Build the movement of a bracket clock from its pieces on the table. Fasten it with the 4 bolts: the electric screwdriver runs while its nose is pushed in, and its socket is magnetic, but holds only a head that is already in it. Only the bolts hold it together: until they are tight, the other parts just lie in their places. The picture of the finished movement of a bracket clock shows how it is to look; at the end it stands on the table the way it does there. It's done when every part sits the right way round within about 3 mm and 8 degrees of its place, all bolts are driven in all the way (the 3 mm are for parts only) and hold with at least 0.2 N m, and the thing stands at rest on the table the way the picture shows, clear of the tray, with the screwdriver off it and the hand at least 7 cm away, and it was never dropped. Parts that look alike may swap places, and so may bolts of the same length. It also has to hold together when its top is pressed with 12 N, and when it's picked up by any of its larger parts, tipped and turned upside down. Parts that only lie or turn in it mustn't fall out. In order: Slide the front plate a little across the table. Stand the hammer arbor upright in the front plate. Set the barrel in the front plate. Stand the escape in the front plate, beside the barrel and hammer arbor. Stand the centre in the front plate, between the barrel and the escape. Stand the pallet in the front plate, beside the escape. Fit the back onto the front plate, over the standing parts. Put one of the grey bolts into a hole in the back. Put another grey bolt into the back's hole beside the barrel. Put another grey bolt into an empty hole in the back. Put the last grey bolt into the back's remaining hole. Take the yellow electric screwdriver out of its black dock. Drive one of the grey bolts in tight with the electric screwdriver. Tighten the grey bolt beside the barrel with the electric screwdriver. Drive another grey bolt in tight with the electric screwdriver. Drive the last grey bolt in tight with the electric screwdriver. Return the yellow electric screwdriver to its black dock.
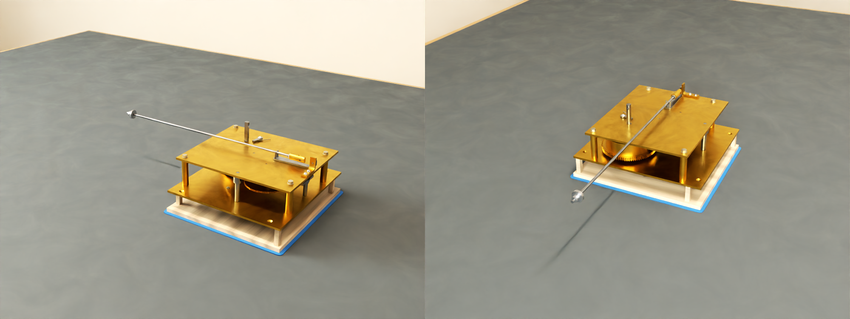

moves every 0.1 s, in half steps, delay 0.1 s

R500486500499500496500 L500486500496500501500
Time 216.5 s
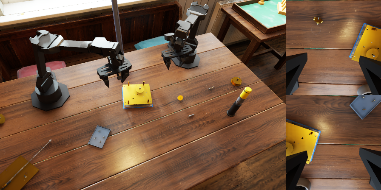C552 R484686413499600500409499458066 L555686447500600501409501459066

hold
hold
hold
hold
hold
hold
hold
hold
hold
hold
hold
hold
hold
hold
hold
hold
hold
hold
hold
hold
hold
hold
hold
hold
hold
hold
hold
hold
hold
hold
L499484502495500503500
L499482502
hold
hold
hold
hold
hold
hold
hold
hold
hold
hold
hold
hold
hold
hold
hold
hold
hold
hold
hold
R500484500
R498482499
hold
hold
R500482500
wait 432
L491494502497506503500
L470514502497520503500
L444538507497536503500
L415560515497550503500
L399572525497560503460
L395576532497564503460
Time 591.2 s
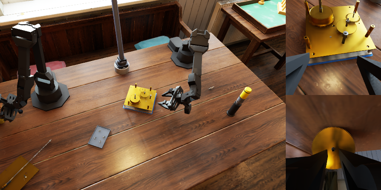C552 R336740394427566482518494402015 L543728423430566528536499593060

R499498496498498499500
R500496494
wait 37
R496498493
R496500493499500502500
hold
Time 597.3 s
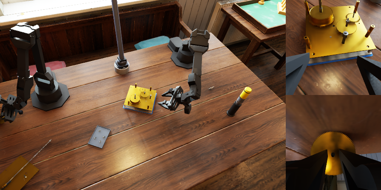C552 R335742394428567481519493402015 L543728423430566528536499593060

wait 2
R497498497499500502500
R496500499
R498500499502500501500
R498500499
R498498499
R497496497498500501500
hold
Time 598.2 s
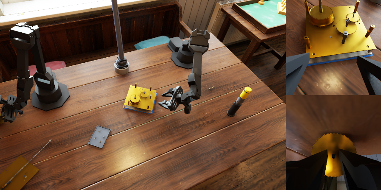C552 R335743394428567482519494402015 L543728423430566528536499593060

hold
hold
hold
hold
R496496499499500502494
hold
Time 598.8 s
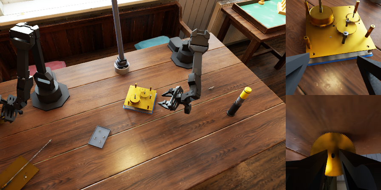C552 R335743394428567482519494402015 L543728423430566528536499593060

R496496499499500502497
R498496499500500500497
hold
hold
R499496498498502501497
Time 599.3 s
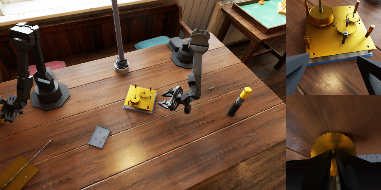C552 R335743394428567482520495402003 L543728423430566528536499593060

hold
hold
hold
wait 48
R497488495498500501500 L493472496493498502500
R493460490497500503500 L475454499492492506500
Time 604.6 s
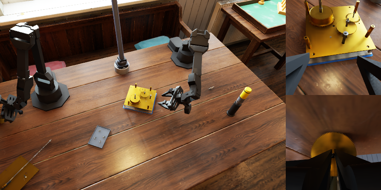C552 R335743394428567482519494402003 L543728423430566528536499593060

R494430477491500504500 L455430504488482511500
R512410449476504497500 L433402510487474517500
R538412424463506485500 L421380515488466521500
R570432401453506474500 L417374520491462524500
R588450394449506467500 L423374524495458526500
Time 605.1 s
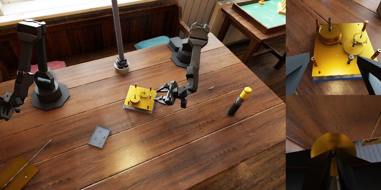C552 R338731388430568476518485403003 L533719425422561516522502598060

R603462394450508463500 L432378526497456526500
R610466400453508462500 L444382530499456527500
R614466406457506461500 L453392532499458525500
R618470415462506458500 L463402533502462523500
R624470423466504457500 L473416530502468521500
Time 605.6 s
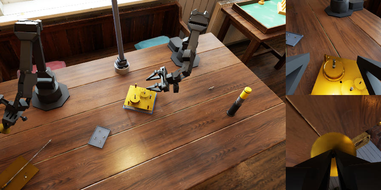C552 R356726371445573459506455411003 L522703429414550495495501600060

R630470429469504456500 L481428524501476517500
R636468439471504454500 L490444514499484512500
R640466448474504451500
R644466460479504450500 L497468503
R646464469483502451500 L498474501
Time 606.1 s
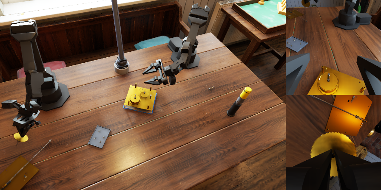C552 R384722358468578446483439423003 L518696433412543483479496598060

R650466478485502452500
R649464488489502451500
R647462496491502450500
R645458504495502451500
R644456514497502451500
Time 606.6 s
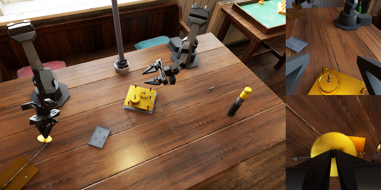C552 R412717357492580441462443427003 L518695433411543482479496598060

R643456522499502452500
R641454530504502451500
R640452536505500452500
R636450547509500453500
R635450559511500455500
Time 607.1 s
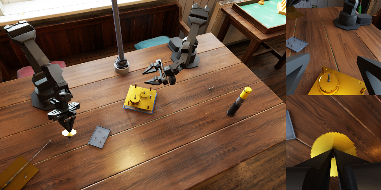C552 R438711363516581444444460427003 L518695433411543482479496598060

R633448567515500456500
R627448574516498457500
R619452578520498460500
R613452584522498460500
R609452591524498461500
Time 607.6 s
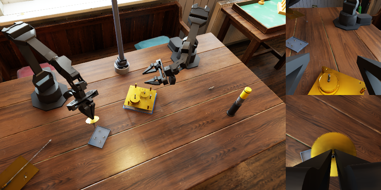C552 R462704377538580453436486424003 L518695433411543482479496598060

R606450597526498462500
R602448600527498464500
R599448603528496466500
R593446610528496466500
R588444615530496469500
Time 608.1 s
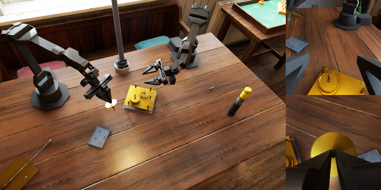C552 R481698397555577469437515424003 L518695433411543482479496598060

R582442621534496470500
R578442622535494473500
R567442621534494474500
R561446615534494476500
R559460600529494479500
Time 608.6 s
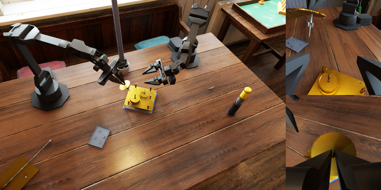C552 R494691418567573486442540429003 L518695433411543482479496598060

R559476579523494484500
R555494549
R547500524
R533496507
R520488502 L498474501
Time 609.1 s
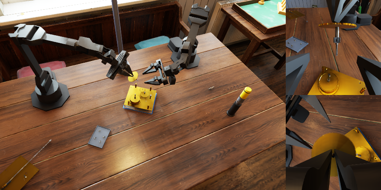C552 R504691433572570499447554434003 L518695433411543482479496598060

R511480499
R504476499
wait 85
L498476501
hold
hold
hold
hold
hold
hold
hold
hold
hold
hold
hold
hold
hold
hold
hold
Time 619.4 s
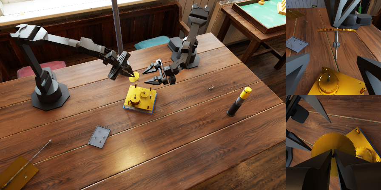C552 R505692433572569499447554434003 L518695433411543482479496598060

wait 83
R502478499499500498500 L501484498496502501500
R501478502495496503500 L513506489495506496500
R508484509492490514500 L530532482492512491500
R530506513485484529500 L548562476492516485500
R548534516480478542500 L565576477494520484500
R558558516477476550500 L570584480496522484500
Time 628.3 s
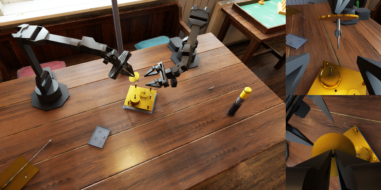C552 R506692433566575499446547431003 L521701432413547486484499599060

R556574514477476552500 L573584483496524484500
R550580514477476550500 L574578488498524487500
R540582512479480546500 L573570492499524489500
R529574508484484535500 L568562494500522492500
R521566506489490524500 L561554497500518494500
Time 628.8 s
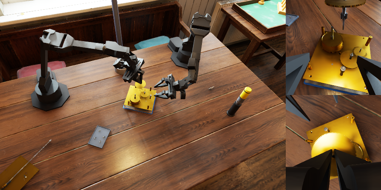C552 R516710436535594495446515417003 L536720430417556500500500600060

R513554504 L549540497499516496500
R508540502497498503500 L537526496499512498500
R506520502 L520510495
R504506501
R506488502499500496500 L501486496
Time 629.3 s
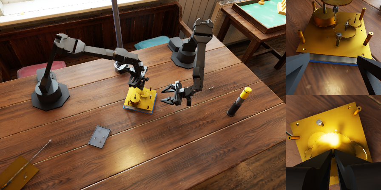C552 R517722436523597492448505414003 L545730430420559509510498599060

R506478500500500494500 L497480495
R506476500
hold
hold
hold
hold
hold
hold
hold
hold
hold
hold
hold
hold
hold
hold
hold
hold
hold
hold
hold
hold
hold
hold
hold
hold
hold
hold
hold
hold
hold
hold
hold
hold
hold
hold
hold
hold
hold
hold
hold
hold
hold
hold
hold
hold
hold
hold
hold
hold
L497480495
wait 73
R506482502500498494500
R504496501501492496500
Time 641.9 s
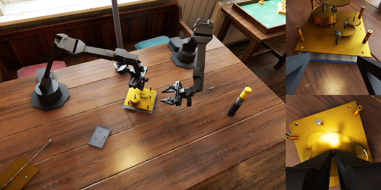C552 R517723436523597492448505414003 L546730431420559510511498599060

R504506499501488496500
R502508499501488498500
R504506495
R503500497501496498500
R505492497501498496500
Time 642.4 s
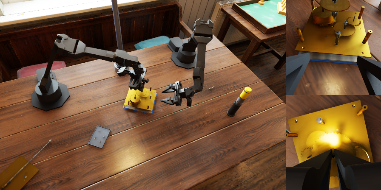C552 R517726436523597493454505411003 L546730431420559510511498599060

R506482500500500494500
R507476498500500494500
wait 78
R504480499
R503488497499500496500
R503494497499500498500
R503494497
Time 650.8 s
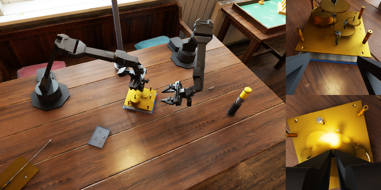C552 R518726436524597493454505411003 L546730431420559510511498599060

R503490497
R503484497499500496500
R502480499
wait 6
R504488499
R506492500
R506492500499500496500
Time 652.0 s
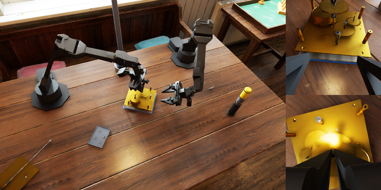C552 R517727436523597493455505411003 L546730431420559510511498599060

hold
R504484501
R504478501499500496500
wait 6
R505486504501500496500
R507496504
R507498504501500498500
hold
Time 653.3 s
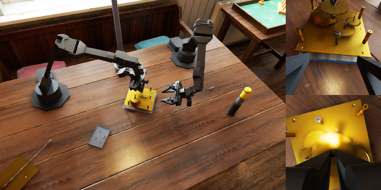C552 R517727436523597493454505411003 L546730431420559510511498599060

hold
hold
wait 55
R505482504500500494500
R508478502501500490500
R506478500501500488500
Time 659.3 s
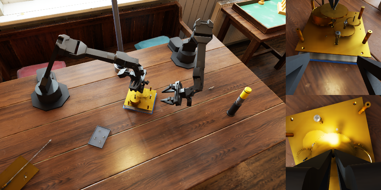C552 R517729436522597493454504411003 L546730431420559510511498599060

R506478500
R506474500501500488500
hold
R507468498501500490500
R506468500500500492500
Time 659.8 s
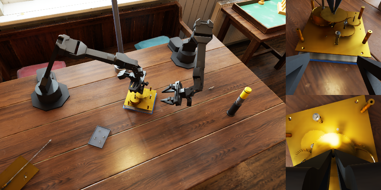C552 R518731436524597494454505411003 L546730431420559510511498599060

R506470500
hold
hold
hold
hold
hold
hold
hold
hold
hold
hold
hold
hold
hold
hold
hold
hold
hold
hold
hold
hold
hold
hold
hold
hold
hold
hold
hold
hold
hold
hold
hold
hold
hold
hold
hold
hold
hold
hold
hold
hold
hold
hold
hold
R506472500
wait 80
R506470500500500494500
hold
hold
hold
hold
hold
hold
hold
hold
hold
R506476500
R506484500
R506488500499500496500
hold
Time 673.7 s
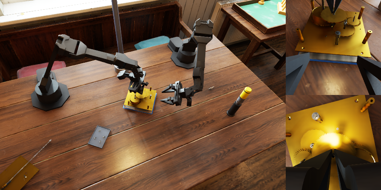C552 R517732436524597494454506411003 L546730431420559510511498599060

hold
hold
R506488502
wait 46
R506482500502502494500
R506474500502508492500
R507470498502512492500
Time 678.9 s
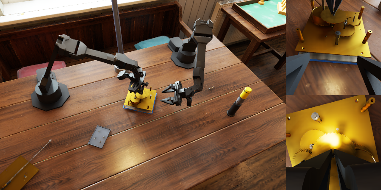C552 R517732436524597494454506411003 L546730431420559510511498599060

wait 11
R505472497
hold
hold
hold
R507472498
hold
hold
hold
hold
hold
hold
hold
R505470497
hold
hold
R507470498
hold
R509470498
hold
hold
hold
hold
hold
R509478498500500494500
R506490500499500496500
R506494500501500498500
hold
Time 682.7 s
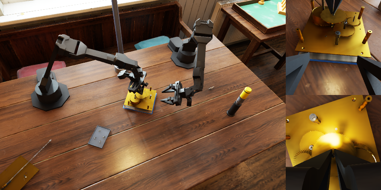C552 R517732436524597493450506414003 L546730431420559510511498599060

hold
hold
R506486500499500496500
hold
hold
hold
hold
hold
hold
R506486500
R506488500
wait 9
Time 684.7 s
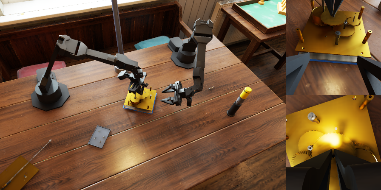C552 R517733436524597493450506414003 L546730431420559510511498599060

hold
hold
hold
hold
hold
hold
hold
hold
hold
hold
hold
hold
R504488499
R504492499501500498500
R502498499
R501498498500500500500
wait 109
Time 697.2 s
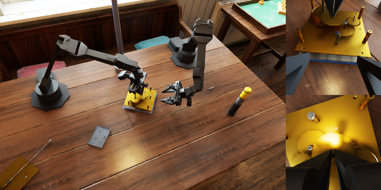C552 R517733436523597493450506414003 L546730431420559510511498599060

hold
hold
hold
hold
R501496498501500498514
R502488499499500498510
R507476498500500494500
R509468498
R509468498500500492500
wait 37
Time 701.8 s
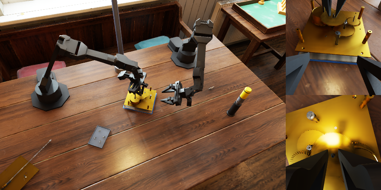C552 R517734436523597493450506414013 L546730431420559510511498599060

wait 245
R506474500
hold
hold
hold
hold
hold
hold
hold
hold
hold
hold
hold
hold
hold
hold
hold
hold
hold
hold
hold
hold
hold
hold
hold
hold
hold
hold
hold
hold
hold
hold
hold
hold
hold
hold
hold
hold
hold
hold
hold
hold
hold
hold
hold
hold
hold
hold
hold
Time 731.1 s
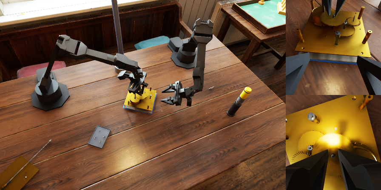C552 R517733436524597493450506414013 L546730431420559510511498599060

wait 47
R506466500 L499474496493498502500
R501438502 L499446498485496502500
R498404506500500492500 L500414506478492504500
R500366508501502488500 L501382525469486506500
R502340509502504484497 L505384549469480508500
R503332511504508478507 L511430570479474507500
R502332513507512475500 L515484577495470505500
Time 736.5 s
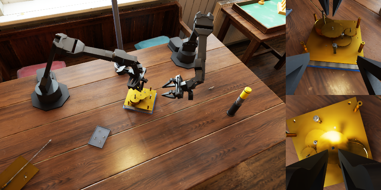C552 R516722436524597493449506414011 L546719434419559500506508600060

R501334519510520472500 L516536569512474501500
R503348526513528477500 L512560551519480499500
R507390533518538487500 L509558534519488499500
R513438541523546500500 L505542518513492499500
R519488543524550511500 L504528507508494500500
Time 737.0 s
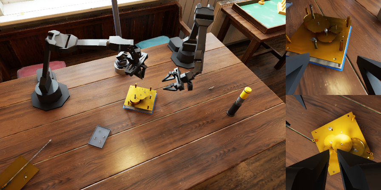C552 R516701438532595495439516423010 L548724447419559491492503600060

R522534540521548523500 L502510501
R522566533515538527500 L501496496499498502500
R517584528511530528500 L499488496
R512594522507522527500 L499488496498500501500
R507594519504516524500
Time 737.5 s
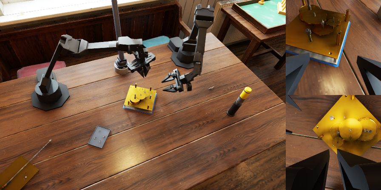C552 R520707446516599499414514451010 L548729449420559493489498599060

R504586514501510519500
R501576511501506513500
R502558507
R503542505502502501500
R501522504
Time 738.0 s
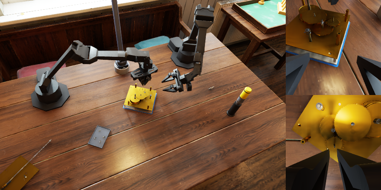C552 R520726448502600499409501459010 L548729449420559493489498599060

R503504505
R504486501499500496500
R506478502500500494500
R506476502
R506476502
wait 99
R504480501
R502496499499500496500
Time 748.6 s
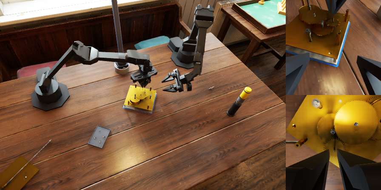C552 R520730448501600499409501459010 L548729449420559493490498599060

R501514498501500498500
R501520496
R503520497
R503514497
R503502497
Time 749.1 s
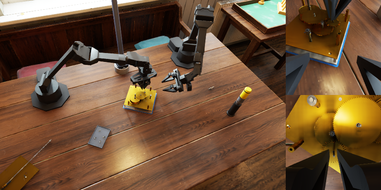C552 R520734448501600499409500459010 L548729449420559493490498599060

R504486499500502494500
R506474502
R506470502500500492500
hold
hold
hold
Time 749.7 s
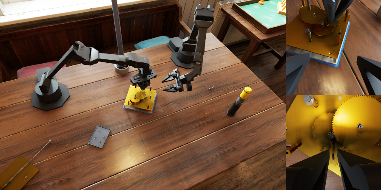C552 R520736448501600499409500459010 L548729449420559493490498599060

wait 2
R508460502
R509450505501500490500
R509446505501500488500
hold
R511452505501500488500
R510464503500500492500
R508470502
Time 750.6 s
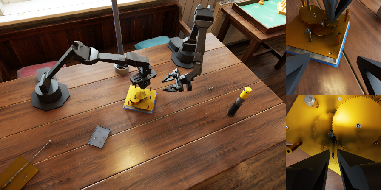C552 R520735448501600500409501459010 L548729449420559493490498599060

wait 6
R509470505
R509470505502500492500
hold
hold
R510470503
R510470501
hold
hold
R508470500
hold
hold
hold
R508470500500500492497
hold
hold
R508470500500500492497
hold
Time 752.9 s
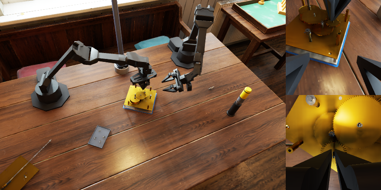C552 R520735448501600500409501459004 L548729449420559493490498599060

hold
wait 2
R508470500500500492507
hold
R508470500500500492509
R508470500500500492509
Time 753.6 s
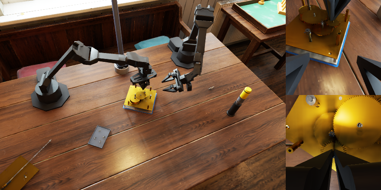C552 R520735448501600500409501459002 L548729449420559493490498599060

hold
R508470500500500494509
hold
hold
hold
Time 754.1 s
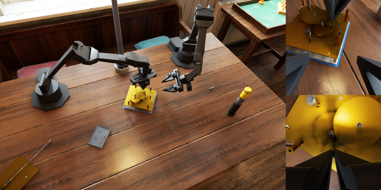C552 R520734448501600500409501459002 L548729449420559493490498599060

hold
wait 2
R508472500500500492515
R508472500500500492508
R508470500
hold
